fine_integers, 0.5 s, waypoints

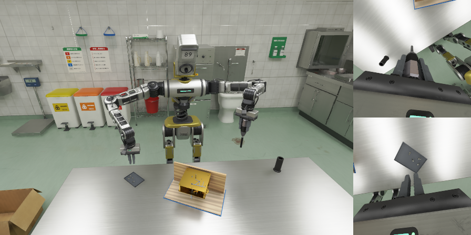R 392 -371 888, 0 0 -100, 0 -100 0, 10. L 430 301 1109, -1 1 -100, -77 -64 0, 33. Base. Camera 1336 -185 1650, -89 9 -44, 10 99 0
39221,-37085,88802,31410,13,-35,1002,43016,30057,110922,-28460,13248,129,3259,0,0,0

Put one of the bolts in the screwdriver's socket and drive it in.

41519,-37591,79620,30987,5469,755,1002,42970,30061,111023,-28457,13248,130,2272,2,-6,-4
